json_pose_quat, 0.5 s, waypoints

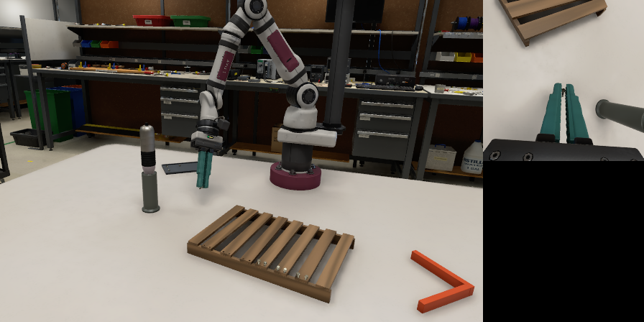R 296 -213 70, 51 11 -85, 65 -70 30, 6. Camera 1126 136 428, -91 -27 -31, -29 96 3
{"arm": {"position": [0.296, -0.213, 0.070], "rotation": [0.054, 0.884, 0.381, 0.264], "gripper": 0.006}}

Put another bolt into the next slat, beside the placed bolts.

{"arm": {"position": [0.454, -0.085, 0.073], "rotation": [-0.130, 0.785, 0.400, 0.455], "gripper": 0.004}}
